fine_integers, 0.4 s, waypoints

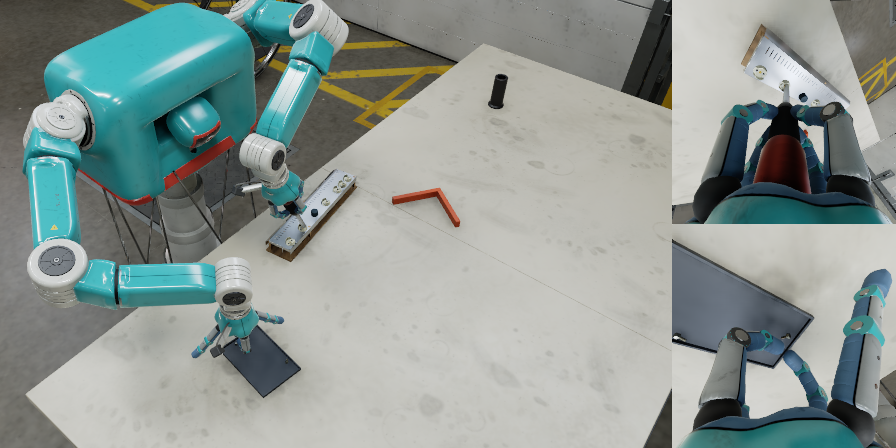R 474 -248 23, -13 6 -99, -90 40 14, 5, tips 0 -9 111, 92 0 112, 0 9 111, -92 0 112. L 383 24 148, -5 38 -93, -100 -1 5, 22, tips 0 19 121, 18 0 122, 0 -17 121, -18 0 121. Base. Camera 1098 -713 1091, -45 56 -70, 78 63 0
47356,-24778,2258,16643,-25629,-1838,476,0,-930,11146,9199,0,11222,0,886,11122,-9234,0,11193,38344,2363,14814,-20283,20338,4512,2227,0,1882,12087,1755,0,12182,0,-1685,12139,-1822,0,12129,0,0,0

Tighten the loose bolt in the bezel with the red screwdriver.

47343,-24791,2267,16641,-25627,-1840,529,0,-965,11085,9593,0,10829,0,947,11055,-9607,0,10786,38247,2418,15563,-20349,20414,4285,761,-100,-315,10693,-1351,300,9976,-400,1311,9950,1379,300,9831,-16,-1,0
